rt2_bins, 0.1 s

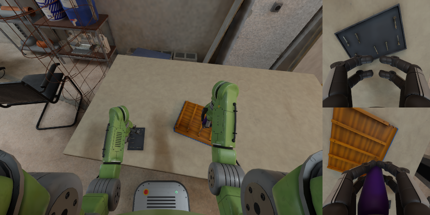R 442 -247 924, -1 0 -100, -100 0 1, 0, tips 20 -7 143, 18 7 144, -18 12 145, -18 -18 146. L 424 203 789, 1 3 -100, -92 39 0, 11, tips 18 14 130, 18 -14 130, -18 -14 130, -18 14 130. Base. Head 0 56. Camera 104 0 1575, 56 0 -83, 0 -100 0

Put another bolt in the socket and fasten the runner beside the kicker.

0 128 128 128 128 128 128 254 128 128 128 128 128 128 128 128 128 128 128 128 128 127 126 128 128 128 232 128 128 128 128 128 128 128 128 128 128 128 128 128 128 128 128 128
